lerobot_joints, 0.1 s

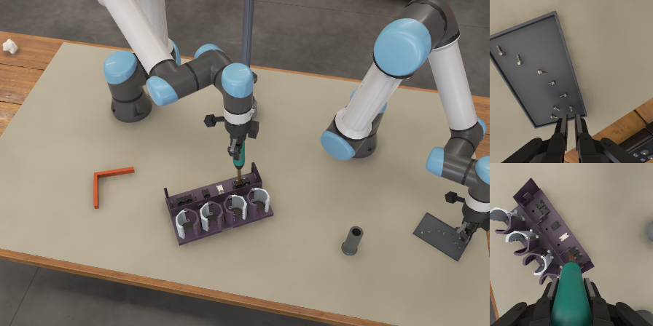R joints 45 8 99 108 90 -40, 345 53 987, -1 0 -100, -100 8 1, 36. L joints -64 11 134 157 86 -19, 392 762 804, 15 15 -98, -71 71 0, 10. Camera 1122 219 2011, -58 -11 -81, -19 98 0
{"right_j1.pos": 44.8, "right_j2.pos": 8.2, "right_j3.pos": 99.1, "right_j4.pos": 107.5, "right_j5.pos": 89.8, "right_j6.pos": -40.5, "right_grip.pos": 42, "left_j1.pos": -64.0, "left_j2.pos": 11.1, "left_j3.pos": 134.0, "left_j4.pos": 156.5, "left_j5.pos": 86.3, "left_j6.pos": -18.6, "left_grip.pos": 12}

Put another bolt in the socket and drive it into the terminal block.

{"right_j1.pos": 44.9, "right_j2.pos": 8.4, "right_j3.pos": 99.5, "right_j4.pos": 108.1, "right_j5.pos": 89.9, "right_j6.pos": -40.4, "right_grip.pos": 31, "left_j1.pos": -63.8, "left_j2.pos": 11.9, "left_j3.pos": 134.2, "left_j4.pos": 157.6, "left_j5.pos": 86.6, "left_j6.pos": -16.9, "left_grip.pos": 12}
